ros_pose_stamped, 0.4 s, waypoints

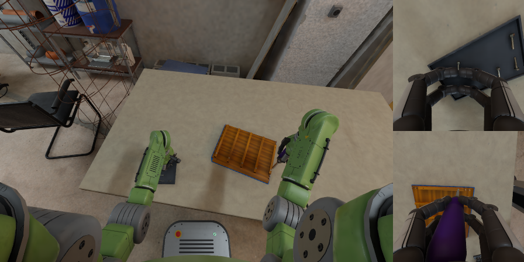R 406 -384 932, 0 0 -100, -94 34 0, 11, tips 19 -20 145, 18 7 145, -18 7 145, -18 -20 146. L 455 157 761, 2 3 -100, -86 50 -1, 0, tips 18 6 130, 18 -8 131, -18 -7 132, -18 6 132. Base. Head 0 56. Camera 103 -2 1594, 56 0 -83, 0 -100 0
right_pose: {position: {x: 0.4064, y: -0.3837, z: 0.9319}, orientation: {x: 0.574, y: -0.819, z: -0.001, w: 0.001}}
right_gripper: {position: 0.0106}
right_thumb: {thumb_x: 0.0187, thumb_y: -0.0198, thumb_z: 0.1454}
right_index: {index_x: 0.0184, index_y: 0.0068, index_z: 0.1452}
right_middle: {middle_x: -0.0184, middle_y: 0.0069, middle_z: 0.1454}
right_ring: {ring_x: -0.0184, ring_y: -0.0204, ring_z: 0.1457}
left_pose: {position: {x: 0.4554, y: 0.1571, z: 0.7609}, orientation: {x: -0.498, y: 0.867, z: 0.006, w: 0.018}}
left_gripper: {position: 0.0000}
left_thumb: {thumb_x: 0.0185, thumb_y: 0.0062, thumb_z: 0.1304}
left_index: {index_x: 0.0184, index_y: -0.0076, index_z: 0.1306}
left_middle: {middle_x: -0.0184, middle_y: -0.0071, middle_z: 0.1315}
left_ring: {ring_x: -0.0184, ring_y: 0.0064, ring_z: 0.1316}
base: {forward: 0.0000, left: 0.0000, turn_left: 0.000}
head: {pan: 0.000, tilt: 0.977}

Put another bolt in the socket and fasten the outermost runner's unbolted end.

right_pose: {position: {x: 0.4065, y: -0.3838, z: 0.9327}, orientation: {x: 0.574, y: -0.819, z: 0.000, w: 0.001}}
right_gripper: {position: 0.0000}
right_thumb: {thumb_x: 0.0174, thumb_y: -0.0025, thumb_z: 0.1376}
right_index: {index_x: 0.0204, index_y: -0.0192, index_z: 0.1303}
right_middle: {middle_x: -0.0164, middle_y: -0.0161, middle_z: 0.1324}
right_ring: {ring_x: -0.0164, ring_y: 0.0057, ring_z: 0.1337}
left_pose: {position: {x: 0.4534, y: 0.1571, z: 0.7569}, orientation: {x: -0.498, y: 0.867, z: 0.008, w: 0.017}}
left_gripper: {position: 0.0005}
left_thumb: {thumb_x: 0.0185, thumb_y: 0.0052, thumb_z: 0.1286}
left_index: {index_x: 0.0184, index_y: -0.0034, index_z: 0.1278}
left_middle: {middle_x: -0.0184, middle_y: -0.0014, middle_z: 0.1277}
left_ring: {ring_x: -0.0184, ring_y: 0.0008, ring_z: 0.1277}
base: {forward: -0.0002, left: -0.0001, turn_left: 0.000}
